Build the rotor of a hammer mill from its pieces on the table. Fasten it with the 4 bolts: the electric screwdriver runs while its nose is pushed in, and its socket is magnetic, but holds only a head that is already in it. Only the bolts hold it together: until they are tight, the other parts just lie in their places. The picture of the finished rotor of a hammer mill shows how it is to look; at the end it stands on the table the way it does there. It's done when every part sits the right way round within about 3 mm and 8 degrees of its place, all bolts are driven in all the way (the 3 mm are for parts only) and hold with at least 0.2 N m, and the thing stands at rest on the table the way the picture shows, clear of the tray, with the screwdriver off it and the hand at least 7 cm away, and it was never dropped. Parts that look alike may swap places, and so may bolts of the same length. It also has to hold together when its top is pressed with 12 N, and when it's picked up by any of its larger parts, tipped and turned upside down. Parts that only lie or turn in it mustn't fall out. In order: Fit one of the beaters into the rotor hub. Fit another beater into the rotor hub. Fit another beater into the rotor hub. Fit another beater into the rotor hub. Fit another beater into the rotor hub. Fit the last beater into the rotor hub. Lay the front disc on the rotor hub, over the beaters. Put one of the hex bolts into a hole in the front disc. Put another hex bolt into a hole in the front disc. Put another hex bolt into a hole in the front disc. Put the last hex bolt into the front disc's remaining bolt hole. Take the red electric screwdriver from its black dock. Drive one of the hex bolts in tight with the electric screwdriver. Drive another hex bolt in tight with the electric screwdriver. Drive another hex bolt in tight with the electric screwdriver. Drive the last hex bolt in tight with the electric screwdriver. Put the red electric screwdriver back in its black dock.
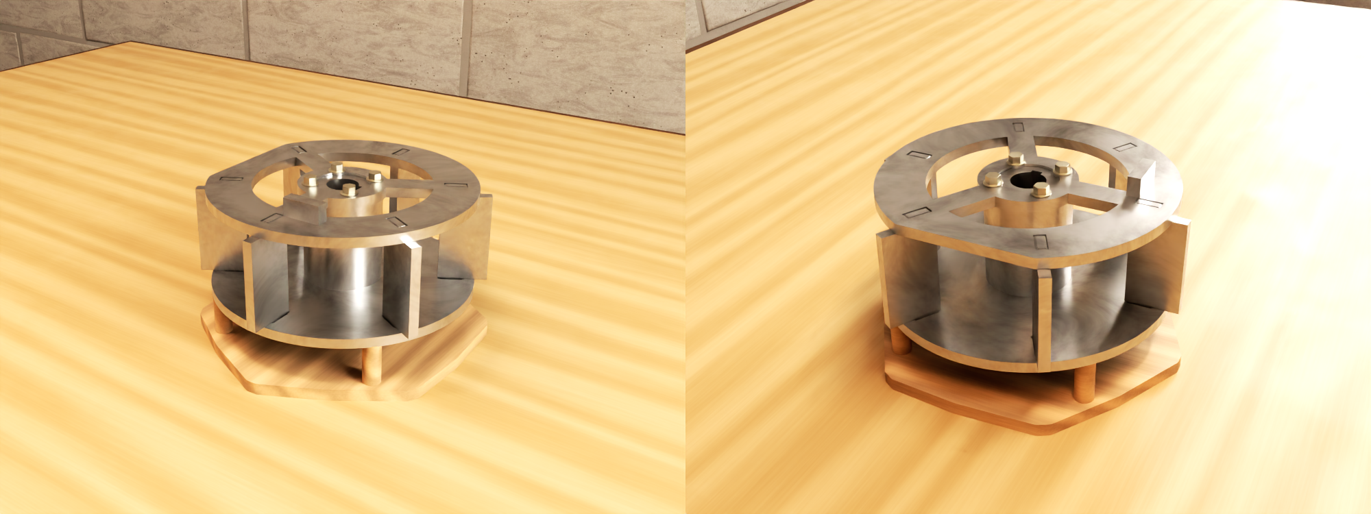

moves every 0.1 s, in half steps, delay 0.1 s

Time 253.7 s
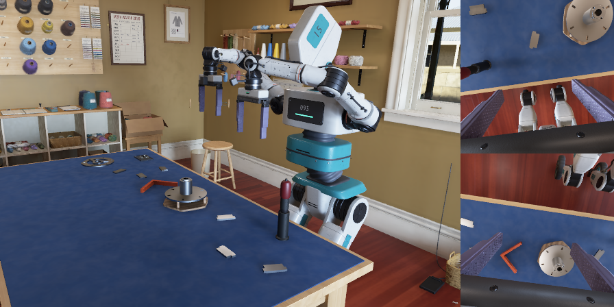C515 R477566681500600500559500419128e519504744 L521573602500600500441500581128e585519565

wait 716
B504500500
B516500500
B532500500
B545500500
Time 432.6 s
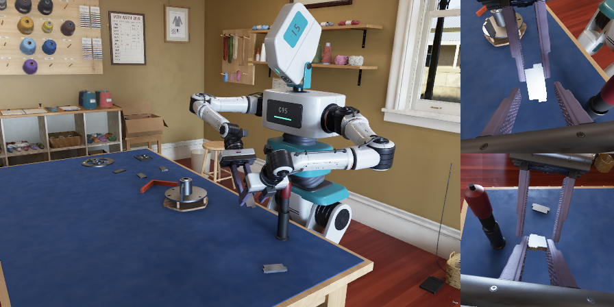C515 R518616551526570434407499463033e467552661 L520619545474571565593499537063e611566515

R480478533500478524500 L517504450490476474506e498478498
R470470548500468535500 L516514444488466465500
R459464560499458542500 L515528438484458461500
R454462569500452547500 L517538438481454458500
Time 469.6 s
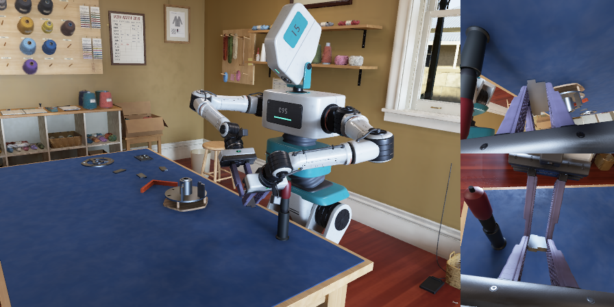C515 R518615550526571434407501464033e468549660 L519620547475571566407500464033e609561515

R500500500500500500490
R500500500500500500490 L500500500500500500530
hold
hold
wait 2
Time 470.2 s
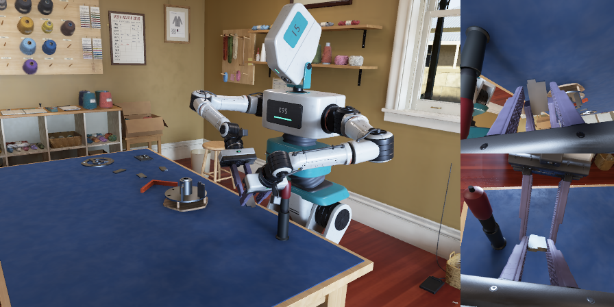C515 R518616550526571434407501464033e468549659 L519620547475571566407500464063e609561515

hold
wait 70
L503494494
L506486487
R493496505502500502500 L511472473
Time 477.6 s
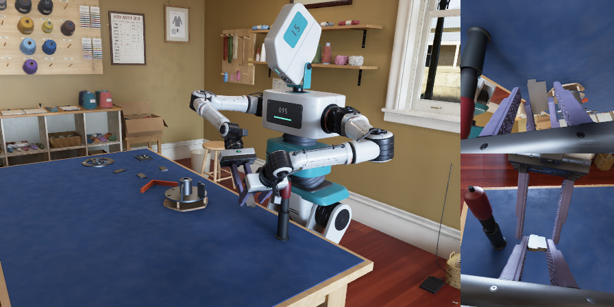C515 R518616550526571434407501464033e468549659 L520619546475571566407500464063e610560515

R486492512504500503500 L515456460
R469484525509500506500 L518448452
R451474540514500511500 L521446451
R435466550520500514500 L517456460
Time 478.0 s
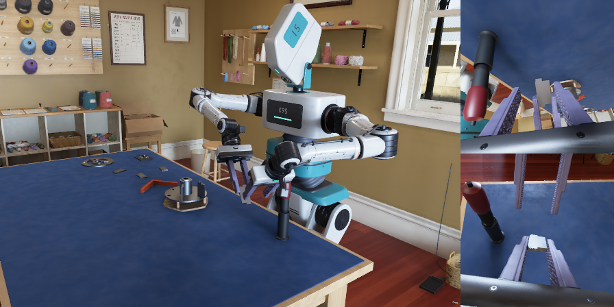C515 R511612556522576439407498465033e467544664 L524608536475571566407500464063e612557515

R425464556524500514500e496454534 L511472473
R420466563526498515500 L504486487
R420472567528498517500
R419480569528500517500
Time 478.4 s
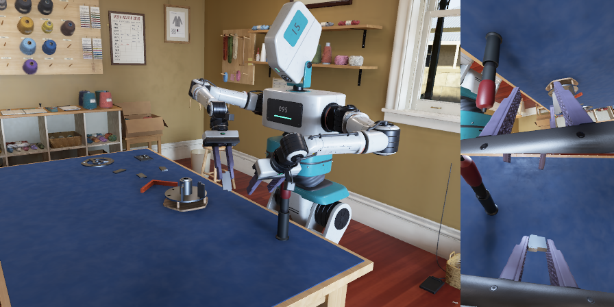C515 R494605569513588455407494463033e466536672 L525604532475571566407500464063e612555515

R417486569528500517500
R415490571530500517500
R413492572530500517500e508474514
R413494572530500517500
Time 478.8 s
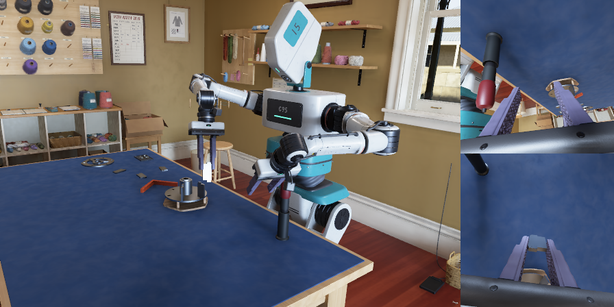C515 R475602584501597474408490461033e467531676 L525604532475571566407500464063e612555515

R413500570530500517500
R413508568530500517500
R413518568528500517500
R415526569528500517500
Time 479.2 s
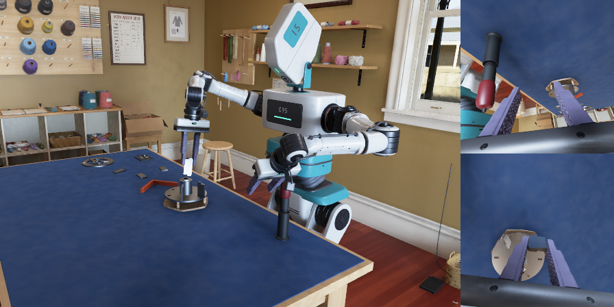C515 R459603598491599493410488459033e467529677 L525604532475571566407500464063e612555515

R420532567528498517500e500500498
R433536558522498514500
R448542542516500511500
R467554527511500508500
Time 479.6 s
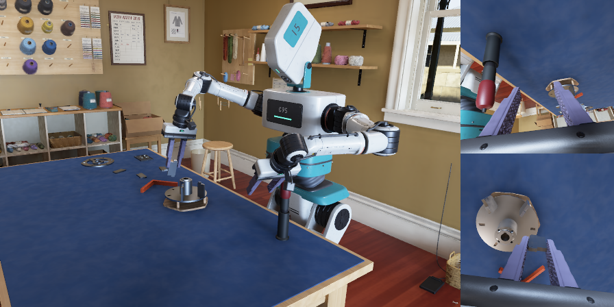C515 R441612612479597511412486455033e466531677 L525604532475571566407500464063e612555515

R484562509506500503500
R495562503
R498558500
R500544500
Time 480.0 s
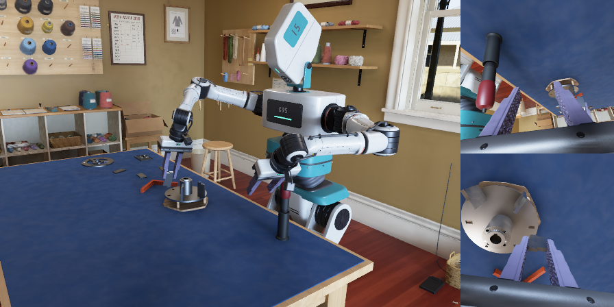C515 R439626614478597514412486455033e465538675 L525604532475571566407500464063e612555515

R498526500
R500510500
R500502500
hold
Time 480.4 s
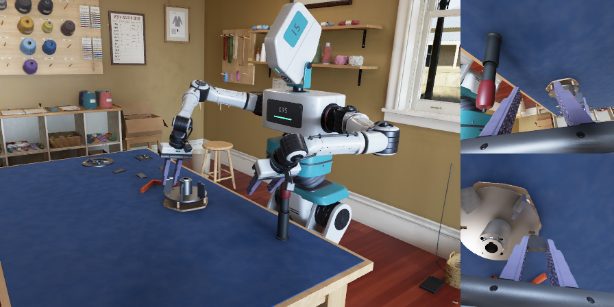C515 R439629614478597514412486455033e464540674 L525604532475571566407500464063e612555515

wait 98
R500506500502500502500
R500512500
R502514498
R502510498
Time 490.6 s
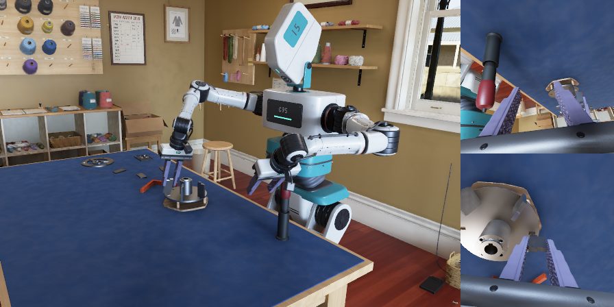C515 R439631614477596515412486455033e464541673 L525604532475571566407500464063e612555515

R502506498
R505502497
R507502497
R507502497499500496500
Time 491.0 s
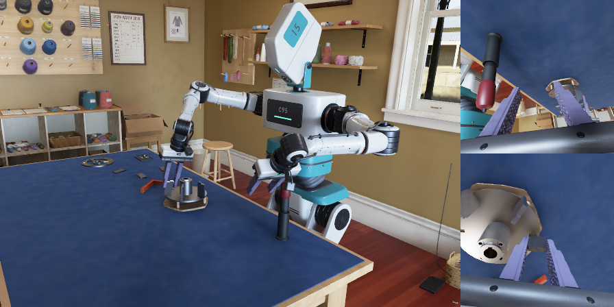C515 R440632613477596515412485455033e465541673 L525604532475571566407500464063e612555515

R502500500494498489500
R500500502489498484500
R496500501487498480500
R494502501487498480500
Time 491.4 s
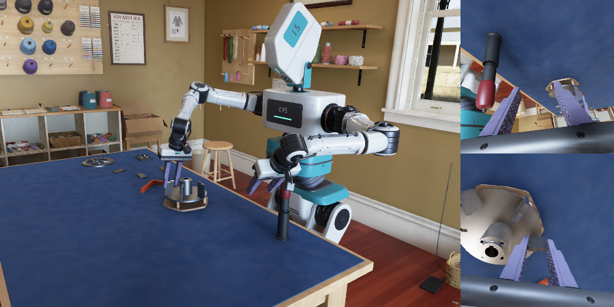C515 R439632614485598510411491455033e463543678 L525604532475571566407500464063e612555515

R494504501487500480500
R493504503487500482500
R496504501492500488500
R498504500
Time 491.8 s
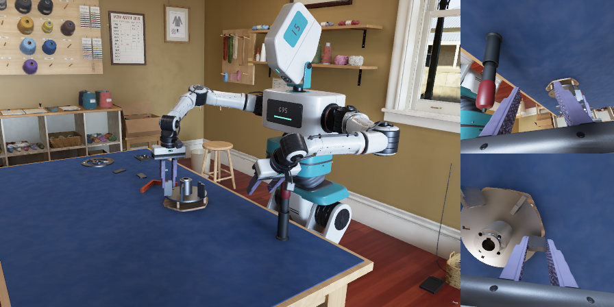C515 R438633615499600501411500455033e462546682 L525604532475571566407500464063e612555515

R498502500
R498502500
R498504502
hold
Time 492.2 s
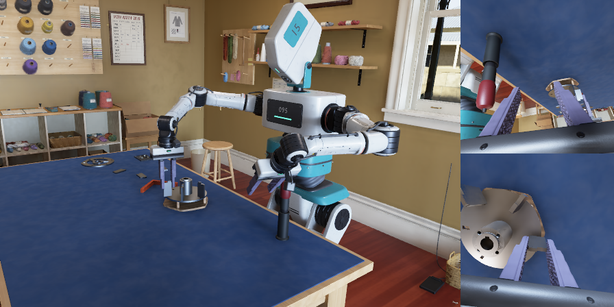C515 R437634615500600501411501455033e462546682 L525604532475571566407500464063e612555515

hold
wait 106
R498504500500500500525
hold
hold
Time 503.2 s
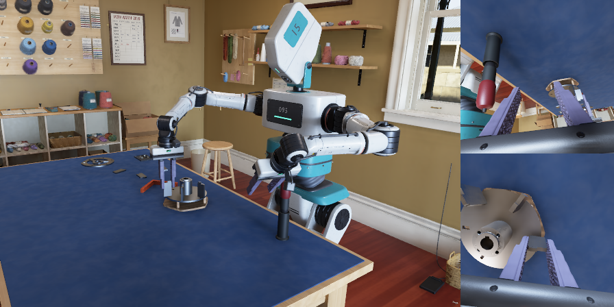C515 R437634615500600501411501455033e462547682 L525604532475571566407500464063e612555515

hold
hold
R500502502
hold
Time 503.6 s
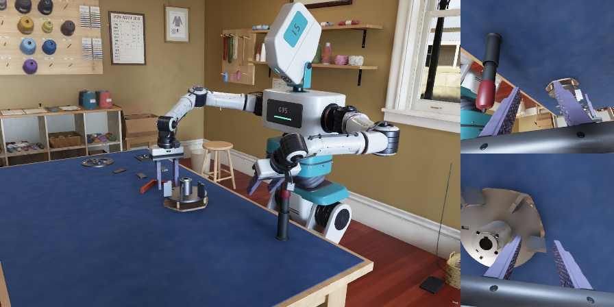C515 R437634615500600501411501455058e462547682 L525604532475571566407500464063e612555515

R500494500
R500486500
R500472500
R498454500e504472503
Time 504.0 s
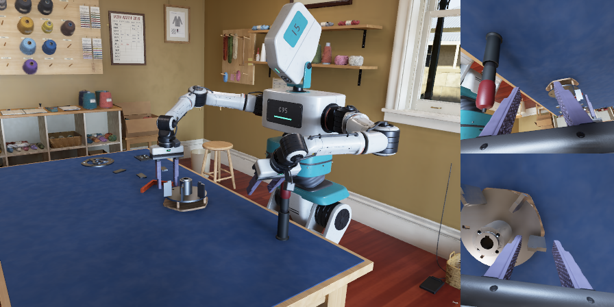C515 R437632615500600501411500455058e462545683 L525604532475571566407500464063e612555515

R500442500
R502440502
R502452502
R500468500
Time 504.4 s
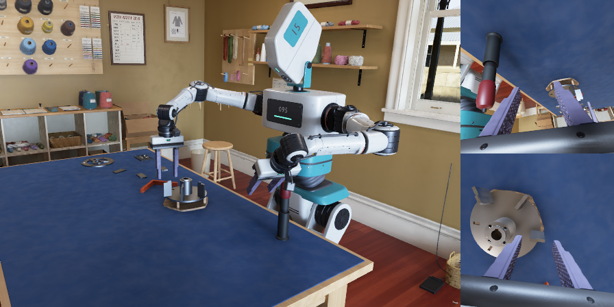C515 R437620615500600501411500455058e463539684 L525604532475571566407500464063e612555515

R500484500
R500494500
hold
hold
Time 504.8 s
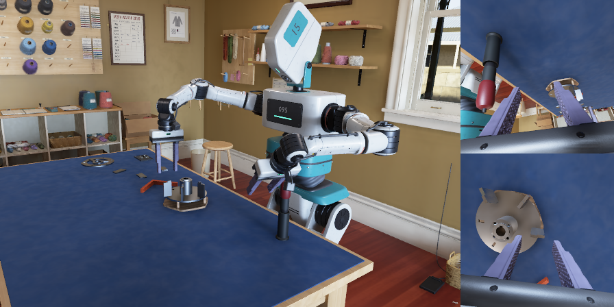C515 R437617615500600501411500455058e463538684 L525604532475571566407500464063e612555515

hold
B500500501
R501500496 L502500498500498500500 B499500505
R502500486500498500500 L511500496500496500500 B499500512
R506500477500494500500 L520500491500496500500 B498500520
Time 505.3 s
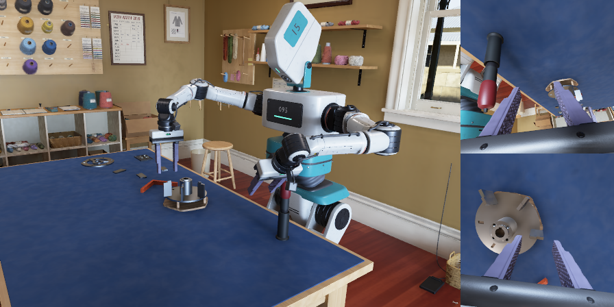C515 R438617611500600501412501453058e463538681 L528604531473571565408500461063e616555516

R509500471500494500500 L524500488500494500500 B498500527
R509500469500494500500 L526500488500494500500 B497500533
R509498469500494502500 L526500488500494500500 B496500540
R511500471500494502500 L526500490500494500500 B496500546
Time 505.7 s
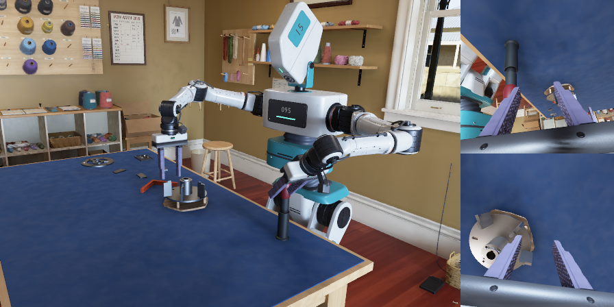C515 R446617591500600501420501440058e463539663 L547604525464571560414500448063e637555522

R513500472500494500500 L526500492500494500500 B495500552
R513500474500494500500 L523500494500496500500 B495500557
R514500478500494500500 L523500496500496500500 B494499562
R514500480 L521500497500496500500 B494499567
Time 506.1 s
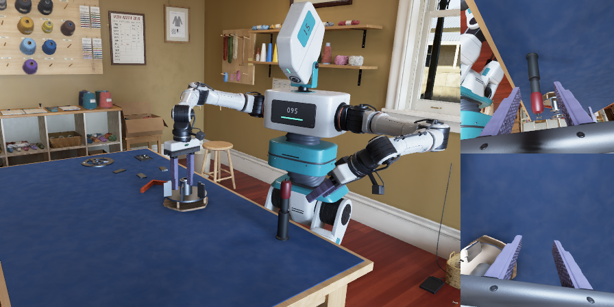C515 R461617568500600501433501426058e465540645 L572604521453571552425500433063e658555532

R513500482500496502500 L520500499500496500500 B494500571
R513498484498496502500 L520500499502496500500 B494500574
R513500486498496500500 L516500501502496500500 B493499577
R510500490 L512500502 B492499579
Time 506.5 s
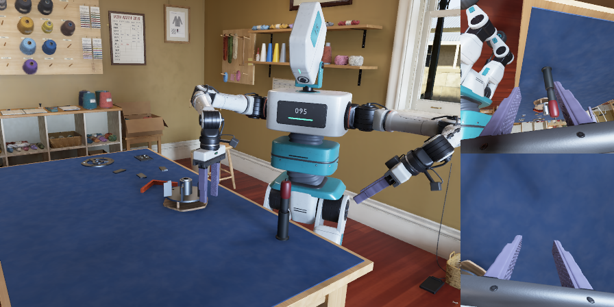C515 R492617538499600501457501410058e477540611 L612604525440571537448500415063e694556563

R509500493500498500500 L510500504 B492500581
R509500493 L510500502500498500500 B493500582
R507500495 L506500501 B493499582
B493499581
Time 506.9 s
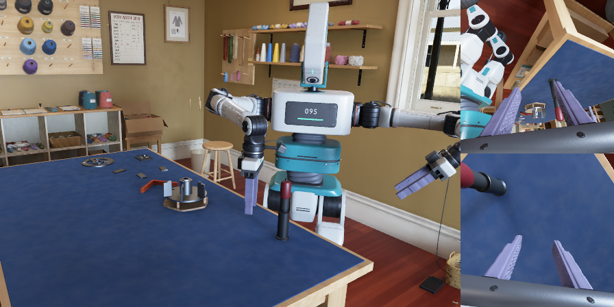C515 R527617519499600501482501402058e495541586 L646604539432571520472500404063e715556597

B493499580
R498500502 B493500579
R496500501 L498500500 B493500577
R494500501 L494500497500502498500 B493500575
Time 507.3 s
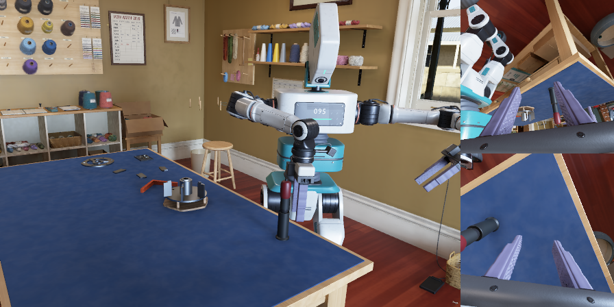C515 R562617512499600501506501400058e514540568 L673604559429571503496500400063e726556633

R489500502 L491500494 B493499571
R484500501500502500500 L490500490500504500500 B494499567
R480500501500504500500 L488498488 B495500562
R480500501500504500500 L488500488500504500500 B495500558
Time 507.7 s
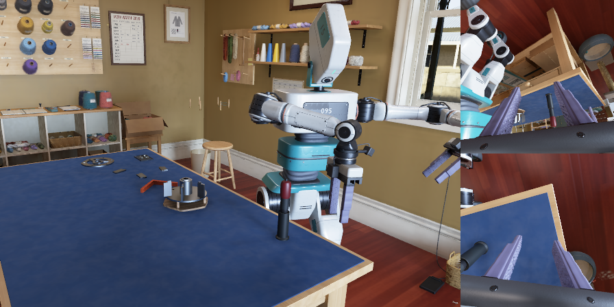C515 R590617512499600501525501403058e532540557 L690604579430571489515500401063e728556661

R480500501498504500500 L488500486500504500500 B495500552
R476500500498506500500 L487500484500504500500 B496500546
R472500497500506500500 L485500481500506500500 B496500540
R472500495502504500500 L487502480500506500500 B497500534
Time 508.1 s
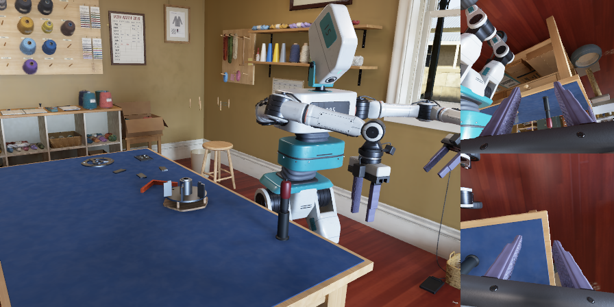C515 R607617514499600500536500407058e542540551 L698604593432571482526500403063e726556678

R470500497500504500500 L485500479500506500500e498492473 B498500527
R468500497500506500500 L486500477500506500500 B498500520
R468502497500508498500 L484500475500506500500 B499500513
R468502497500506498500 L484500477500506500500
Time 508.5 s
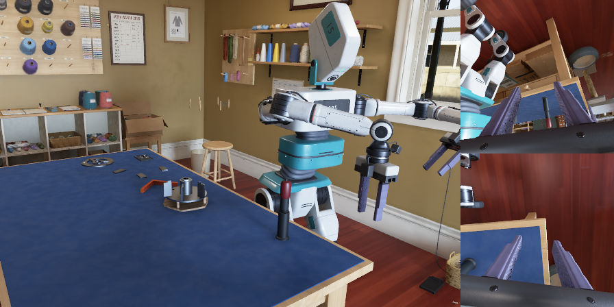C515 R609617516499600500538500407058e543539549 L699604596432571480528500404063e725555682

R468498495500506500500 L484500475500506498500 B497500500
R470500495 L485500479500504498500 B491500497
R478498498500504500500 L490498486500502500500 B483500496
R486498502 L493498493500502500500 B475500494
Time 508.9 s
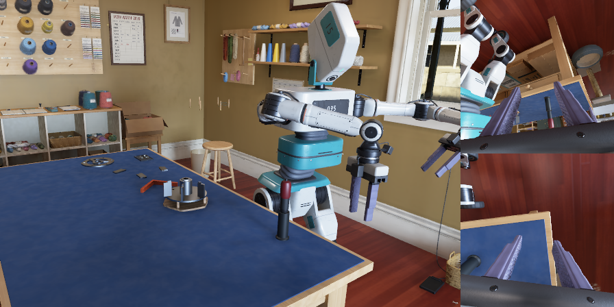C515 R601617518499600500534500406058e535538553 L694604594431571483524500403063e723555679

R489498502500502500500 L493500495 B468500492
R490498500500502500500 L495498495500502500500 B462500490
R490500500500502500500 L495498495 B456500488
R490500500 L495500495498502500500 B450501487
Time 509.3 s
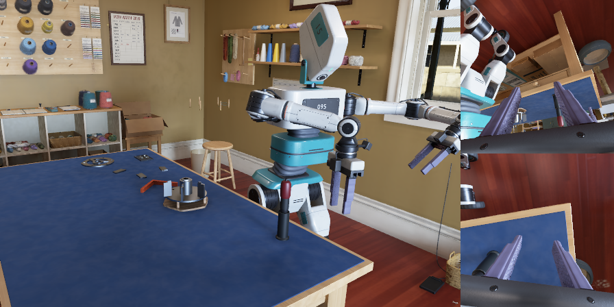C515 R586617532499600500529500404058e522538569 L683604604431571487519501402063e715555687

R492498501500502500500 L495500495 B445501486
R494498501 B441501485
R494500501 L496500497500500500500 B438501483
R494500501 L495500495500502500500 B434501482
